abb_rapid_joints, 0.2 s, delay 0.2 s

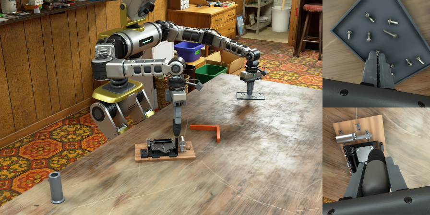R joints 92 58 -88 81 -90 94 -17, 495 -368 169, 0 -1 -100, 65 -76 1, 32. L joints 65 58 -74 71 -101 82 -16, 484 425 15, -2 2 -100, -47 -88 0, 2. Torso joints 353. Base. Camera 1278 -1694 853, -50 78 -38, 84 53 -2
T_ROB_R: MoveAbsJ [92.3,57.8,-87.7,81.5,-89.9,94.4,-17.0], vmax, fine, tool0;
T_ROB_R: g_MoveTo 32.2;
T_ROB_L: MoveAbsJ [64.6,57.8,-74.4,71.4,-101.2,81.8,-15.6], vmax, fine, tool0;
T_ROB_L: g_MoveTo 1.9;
Set_torso [352.6];
Set_base [0.0,0.0,0.0];

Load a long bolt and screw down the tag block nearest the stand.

T_ROB_R: MoveAbsJ [82.1,57.9,-73.5,81.5,-95.3,98.8,-17.5], vmax, fine, tool0;
T_ROB_R: g_MoveTo 0.0;
T_ROB_L: MoveAbsJ [65.5,57.8,-76.1,71.1,-100.6,81.2,-15.6], vmax, fine, tool0;
T_ROB_L: g_MoveTo 0.0;
Set_torso [357.5];
